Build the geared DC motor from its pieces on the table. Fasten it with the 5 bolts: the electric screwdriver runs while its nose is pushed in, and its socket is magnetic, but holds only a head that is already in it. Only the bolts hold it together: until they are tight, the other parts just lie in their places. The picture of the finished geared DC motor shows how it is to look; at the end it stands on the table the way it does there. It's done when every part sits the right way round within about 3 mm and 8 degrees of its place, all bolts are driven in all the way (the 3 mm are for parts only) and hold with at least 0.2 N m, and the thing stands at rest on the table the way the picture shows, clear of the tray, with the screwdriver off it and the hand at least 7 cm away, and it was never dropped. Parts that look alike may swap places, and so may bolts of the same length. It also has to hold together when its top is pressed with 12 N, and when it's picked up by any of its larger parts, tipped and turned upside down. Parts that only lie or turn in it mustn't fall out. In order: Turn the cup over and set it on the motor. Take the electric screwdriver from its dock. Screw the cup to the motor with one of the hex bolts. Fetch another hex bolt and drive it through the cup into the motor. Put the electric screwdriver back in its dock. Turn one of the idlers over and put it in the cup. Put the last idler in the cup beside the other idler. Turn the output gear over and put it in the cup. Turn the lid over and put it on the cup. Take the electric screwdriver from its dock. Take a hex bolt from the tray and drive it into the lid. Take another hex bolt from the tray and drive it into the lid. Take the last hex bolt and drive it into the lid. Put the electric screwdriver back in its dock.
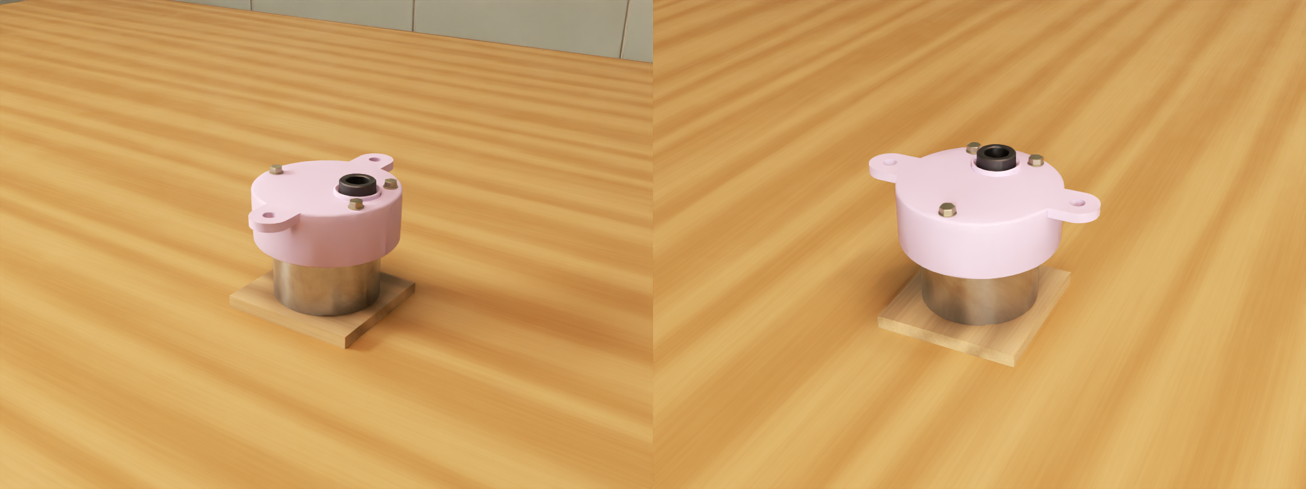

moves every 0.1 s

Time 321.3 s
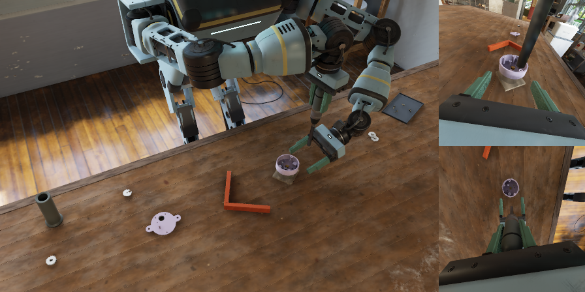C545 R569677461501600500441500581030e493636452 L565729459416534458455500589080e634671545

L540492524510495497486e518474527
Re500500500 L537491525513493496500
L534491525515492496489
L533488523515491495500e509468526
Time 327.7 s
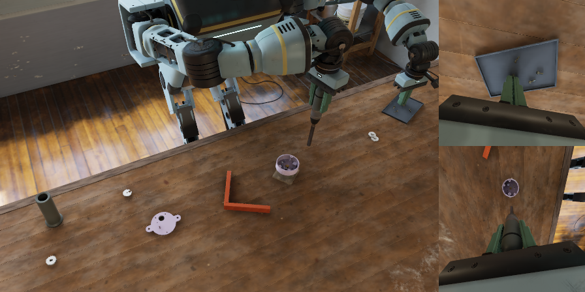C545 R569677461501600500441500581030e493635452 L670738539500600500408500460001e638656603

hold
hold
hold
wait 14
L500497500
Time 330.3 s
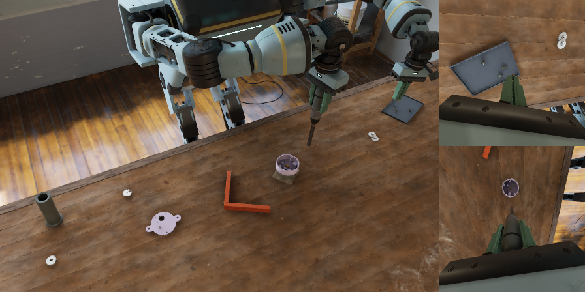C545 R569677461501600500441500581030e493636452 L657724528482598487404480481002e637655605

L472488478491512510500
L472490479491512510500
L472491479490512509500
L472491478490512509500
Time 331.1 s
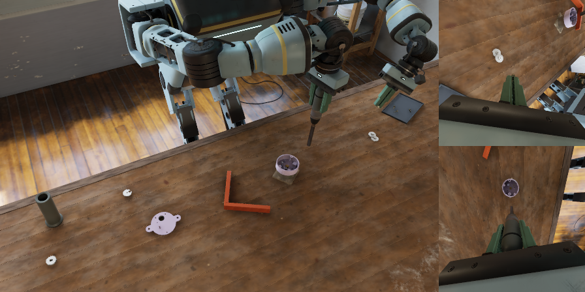C545 R569677461501600500441500581030e493635452 L632716509450582472414456525002e640653597

L473496479487509508500
L472496479487509508500
L472497480487509508500e503499485
L472498479486509507500
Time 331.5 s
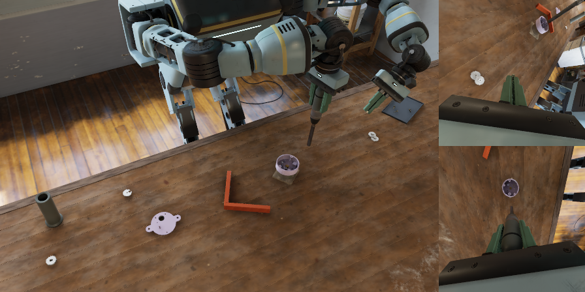C545 R569677461501600500441500581030e493635452 L620715499437569465424454546002e641653591

L473499479485508507500
L473501480486508507500
L474501480485507507500
L474501479485507507500
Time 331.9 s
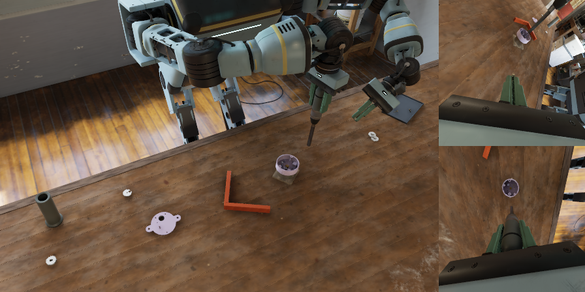C545 R569677461501600500441500581030e493635452 L608715490426554460435459564002e642656583

L473503479485506507500
L473504479484505507500e500512479
L473505480484505506500
L474506480483504506500
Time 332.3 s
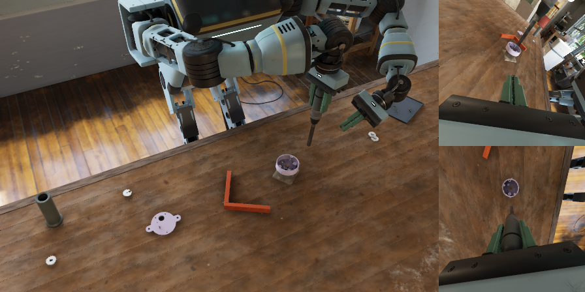C545 R569677461501600500441500581030e493635452 L596716481418536456445470578002e642661574

L474507480483504506500
L474507480484503506500
L473507480484503506500
L473507481484503506500
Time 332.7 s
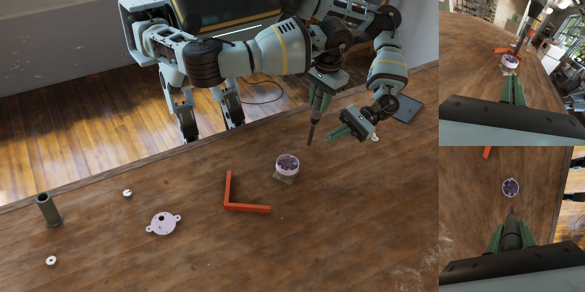C545 R569677461501600500441500581030e493635452 L585719472413517454452486586002e640673564

L472506480485503505500e488525475
L472504481488502504500
L473501484493501503500
L477500488497501501500
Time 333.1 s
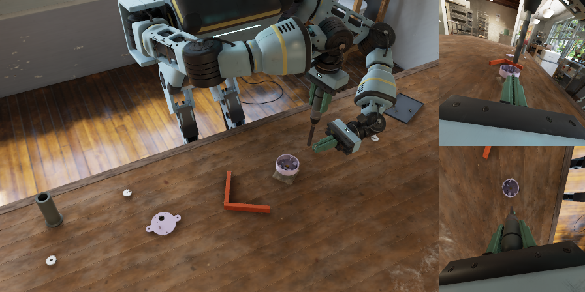C545 R569677461501600500441500581030e493635452 L573721464410504456455498590002e635682555

L483499490
L488499494
hold
L499500500
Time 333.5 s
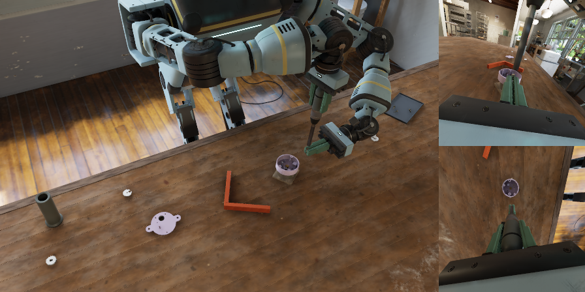C545 R569677461501600500441500581030e493635452 L567721460410504456456499590002e633684552

hold
hold
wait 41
L500496500
L500492500499500500500
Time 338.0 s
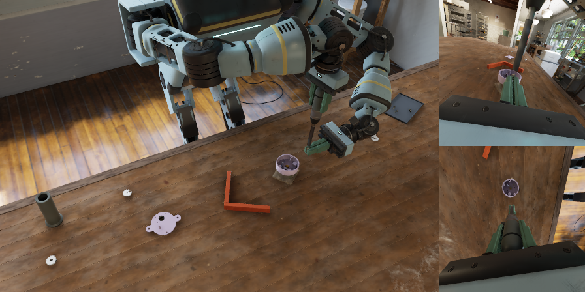C545 R569677461501600500441500581030e493635452 L567720460410504456456499590002e634684552

L501491500
L501492501
L501493500
L500494500
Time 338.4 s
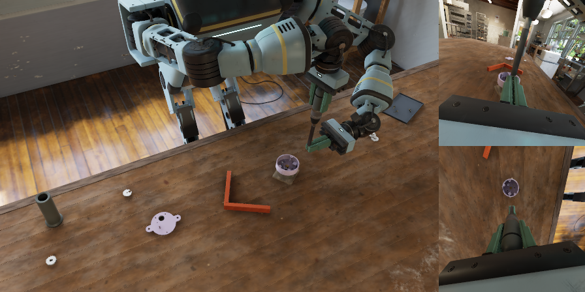C545 R569677461501600500441500581030e493635452 L568717461410504456456500590002e634682553

L500492500
L500491500e502494499
hold
hold
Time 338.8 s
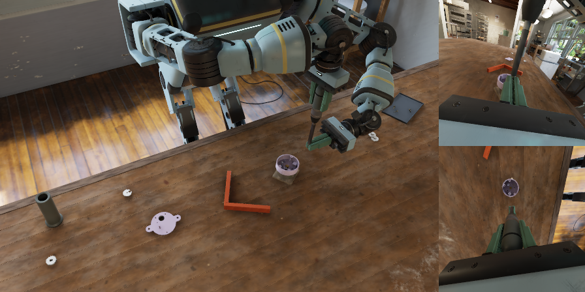C545 R569676461501600500441500581030e493635452 L568715461410504456456500590002e635680553

hold
hold
hold
hold
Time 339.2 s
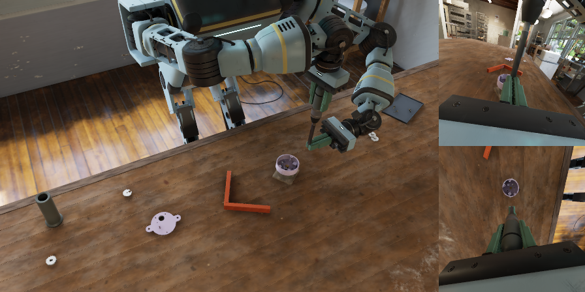C545 R569676461501600500441500581030e493635452 L568715461410504456456500590003e635680553

hold
hold
hold
hold
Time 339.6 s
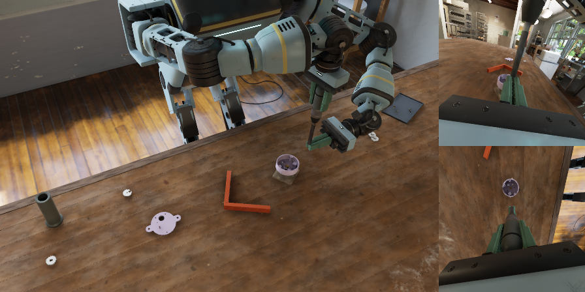C545 R569676461501600500441500581030e493635452 L568715461410504456456500590003e635680553

hold
hold
hold
hold
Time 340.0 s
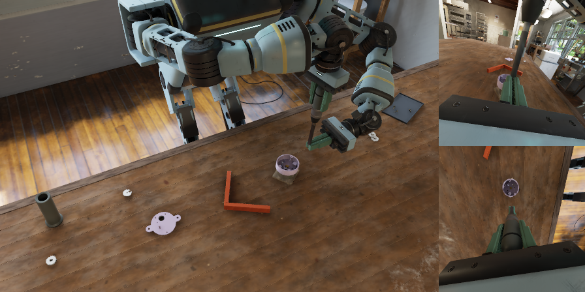C545 R569676461501600500441500581030e493635452 L568715461410504456456500590003e635680553

hold
hold
hold
hold
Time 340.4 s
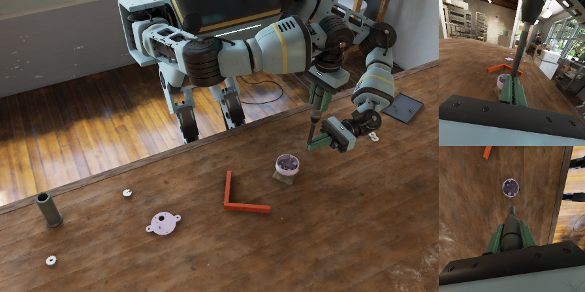C545 R569676461501600500441500581030e493635452 L568715461410504456456500590003e635680553

L500498500
hold
hold
hold
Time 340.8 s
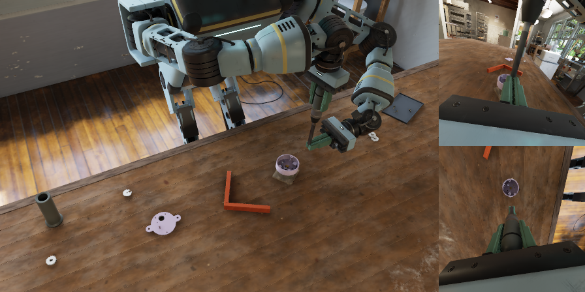C545 R569676461501600500441500581030e493635452 L568715461410504456456500590003e635680553

hold
hold
L500498500500500501512
hold
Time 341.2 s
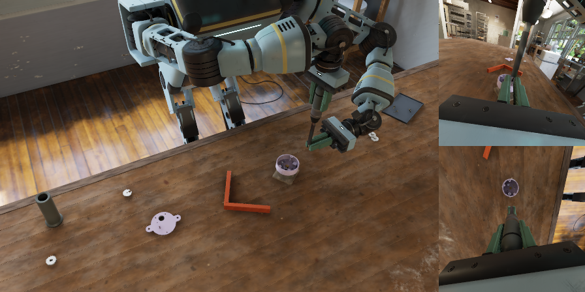C545 R568676461500600500441500581030e493635452 L568715461410504456456500590014e635680553

hold
hold
L500503501500500500519
L500507501
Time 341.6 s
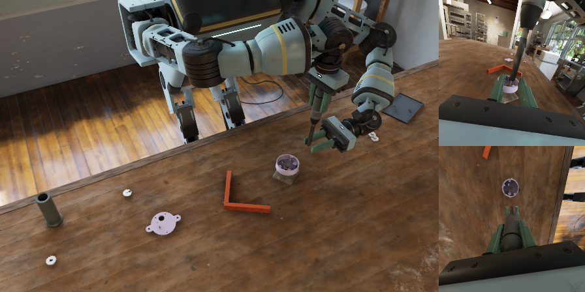C545 R569677461501600500441500581030e493635452 L568715461410503456456500590033e635680553

L500512500500500500526
L499516499502499496500
L497519499505500491527
R496500497 L497520499506500487500
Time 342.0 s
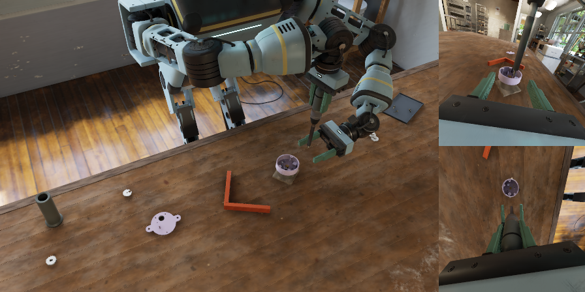C545 R569677461501600500441500581030e493635452 L567722460411513456456500590074e635681551

R491501493 L496521498507500485515
R485503488 L490519495507500486500
R481504485 L483514491505500489500e496485478
R480505483 L477508489503500493500
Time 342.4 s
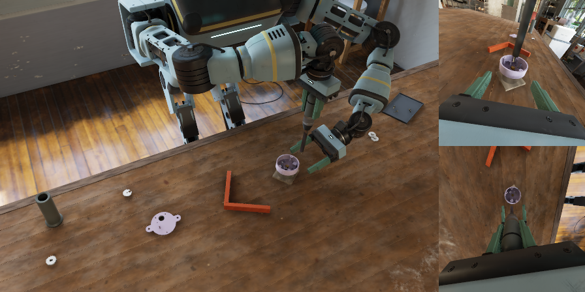C545 R562679455501600500441500581030e487637448 L562729457415532458456500590083e634675545

R481506484 L475503488502500497496
R487510489 L478500489
R493514494 L483499491
R497514498 L490500496
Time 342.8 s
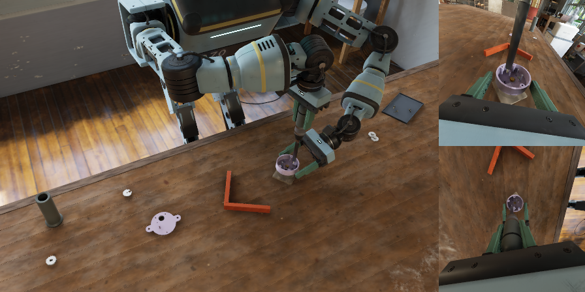C545 R557684451501600500441500581030e481640444 L553729453416534459456499590079e631675537

R499512499 L496500499
R500507500
hold
hold
L500500500500500500481
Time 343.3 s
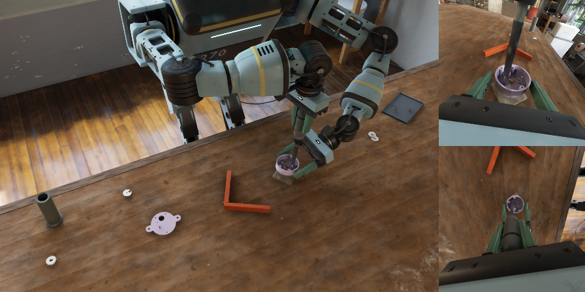C545 R557687451501600500441500581030e480642444 L552729453416534459456499590079e630675537

hold
hold
hold
hold
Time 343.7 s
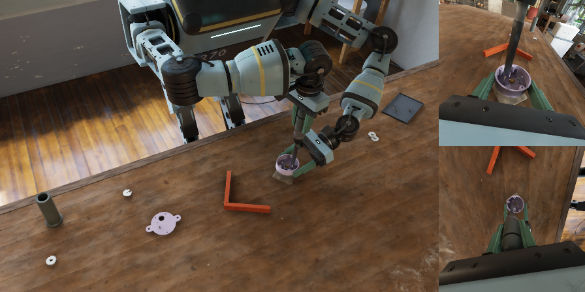C545 R557687451501600500441500581030e480642444 L552729453416534459456499590068e630675537

hold
L500500500500500500504
R500500500
hold
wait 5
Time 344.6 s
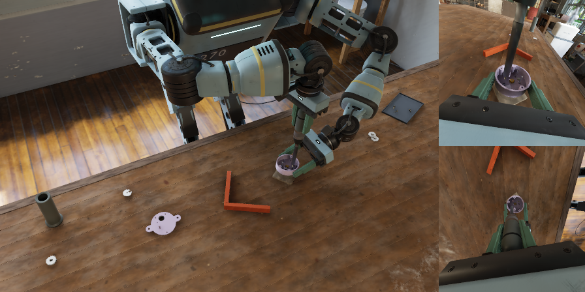C545 R557687451501600500441500581030e480642444 L552729453416534459456499590068e630675537

hold
hold
hold
hold
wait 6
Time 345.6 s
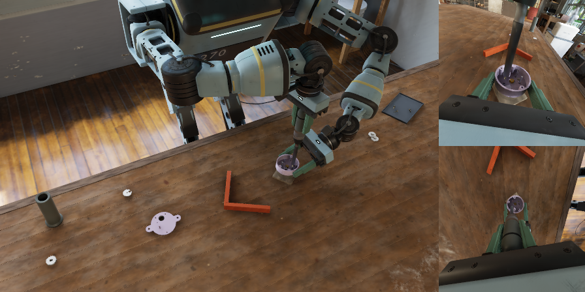C545 R557687451501600500441500581030e480642444 L552729453416534459456499590068e630675537

hold
hold
hold
hold
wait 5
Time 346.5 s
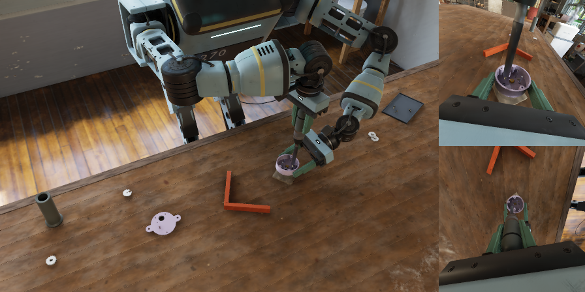C545 R557687451501600500441500581030e480642444 L552729453416534459456499590068e630675537

hold
hold
hold
hold
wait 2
